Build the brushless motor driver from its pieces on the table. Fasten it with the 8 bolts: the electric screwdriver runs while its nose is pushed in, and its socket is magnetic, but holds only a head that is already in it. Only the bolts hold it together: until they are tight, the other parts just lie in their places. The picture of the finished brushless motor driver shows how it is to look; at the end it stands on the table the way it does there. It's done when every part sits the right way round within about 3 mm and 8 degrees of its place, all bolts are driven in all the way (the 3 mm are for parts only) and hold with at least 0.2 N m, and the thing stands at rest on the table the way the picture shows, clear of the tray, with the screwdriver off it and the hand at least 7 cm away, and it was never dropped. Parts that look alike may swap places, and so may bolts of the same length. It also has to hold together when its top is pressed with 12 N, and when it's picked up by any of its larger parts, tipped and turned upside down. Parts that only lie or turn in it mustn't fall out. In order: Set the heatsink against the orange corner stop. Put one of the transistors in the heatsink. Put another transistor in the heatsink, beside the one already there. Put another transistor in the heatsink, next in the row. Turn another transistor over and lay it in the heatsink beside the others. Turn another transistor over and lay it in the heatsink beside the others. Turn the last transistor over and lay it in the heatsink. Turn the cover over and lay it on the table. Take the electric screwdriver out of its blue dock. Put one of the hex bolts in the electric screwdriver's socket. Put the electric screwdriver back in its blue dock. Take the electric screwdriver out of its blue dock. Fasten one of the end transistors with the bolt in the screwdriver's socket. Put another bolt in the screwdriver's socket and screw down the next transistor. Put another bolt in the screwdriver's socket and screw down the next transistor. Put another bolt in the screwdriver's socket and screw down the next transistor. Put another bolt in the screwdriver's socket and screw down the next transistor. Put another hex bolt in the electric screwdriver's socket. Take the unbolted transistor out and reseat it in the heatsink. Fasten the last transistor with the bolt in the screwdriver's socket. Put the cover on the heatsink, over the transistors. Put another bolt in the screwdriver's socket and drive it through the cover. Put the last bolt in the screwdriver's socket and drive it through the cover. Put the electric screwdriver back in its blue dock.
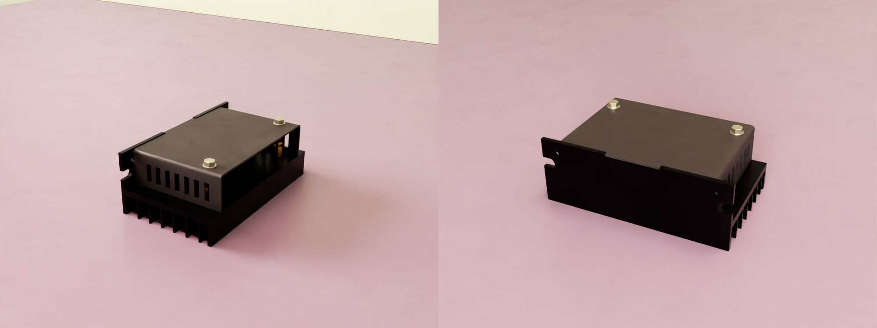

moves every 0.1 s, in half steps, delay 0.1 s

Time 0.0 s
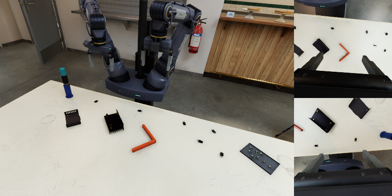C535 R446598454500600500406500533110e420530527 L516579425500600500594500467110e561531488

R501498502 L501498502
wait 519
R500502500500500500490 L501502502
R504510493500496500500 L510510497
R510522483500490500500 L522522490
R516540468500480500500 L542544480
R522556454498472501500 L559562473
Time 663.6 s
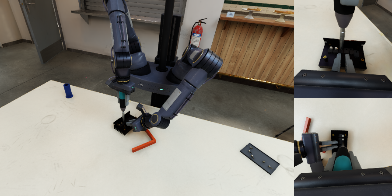C535 R478628417499600498413500550033e466513471 L485658413434557549560500580011e565560402

hold
hold
hold
hold
hold
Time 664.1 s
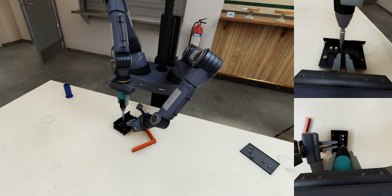C535 R478628417499600498413500550033e466513471 L485658413434557549560500580011e565560402

hold
hold
hold
hold
hold
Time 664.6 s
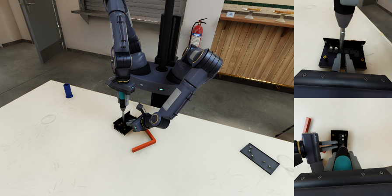C535 R478628417499600498413500550033e466513471 L485658413434557549560500580011e565560402

hold
hold
hold
hold
hold
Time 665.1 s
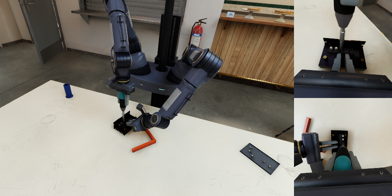C535 R478628417499600498413500550033e466513471 L485658413434557549560500580011e565560402

hold
hold
hold
hold
hold
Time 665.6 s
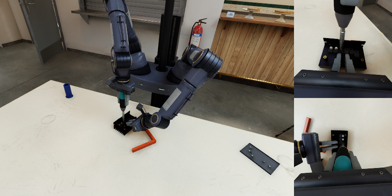C535 R478628417499600498413500550033e466513471 L485658413434557549560500580011e565560402

hold
hold
hold
hold
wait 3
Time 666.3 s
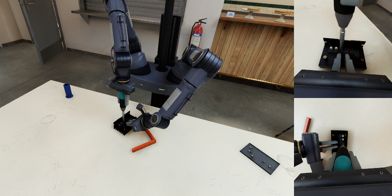C535 R478628417499600498413500550033e466513471 L485658413434557549560500580011e565560402

L501506502
R499498502
R499500502
R501504502 L502508501
R501504502
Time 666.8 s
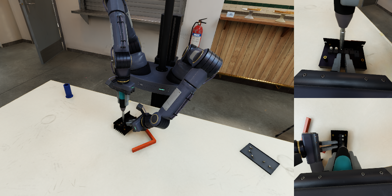C535 R478628417499600498413500550033e466513471 L485658413434557549560500580011e565561402

R501508502
R501508502
R501510502
hold
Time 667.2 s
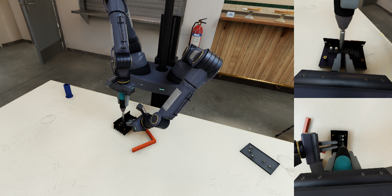C535 R478629417499600498413500550033e466513470 L485658413434557549560500580011e565561402

hold
hold
hold
hold
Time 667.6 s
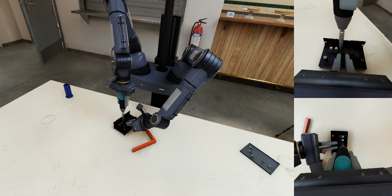C535 R478629417498600498413500550033e466513470 L485658413434557549560500580011e565561402

hold
hold
hold
hold
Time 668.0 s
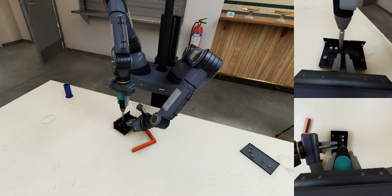C535 R478629417499600498413500550033e466513470 L485658413434557549560500580011e565561402

hold
hold
hold
hold
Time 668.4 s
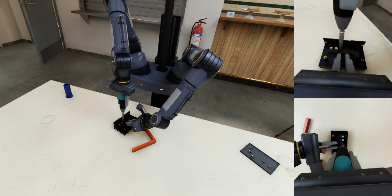C535 R478629417498600498413500550033e466513470 L485658413434557549560500580011e565561402

hold
R501502504
R501498504
R501498504
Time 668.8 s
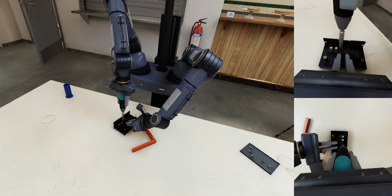C535 R478629417498600498413500550033e466513470 L485658413434557549560500580011e565561402

hold
hold
hold
hold
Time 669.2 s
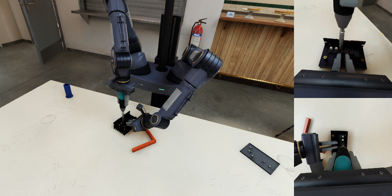C535 R478629417499600498413500550033e466513470 L485658413434557549560500580011e565561402

hold
hold
hold
hold
hold
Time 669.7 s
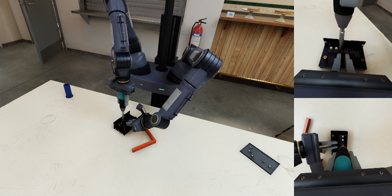C535 R478629417499600498413500550033e466513470 L485658413434557549560500580011e565561402

hold
hold
hold
hold
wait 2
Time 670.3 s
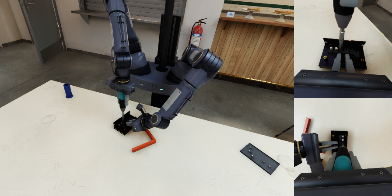C535 R478629417499600498413500550033e466513470 L485658413434557549560500580011e565561402

hold
hold
hold
hold
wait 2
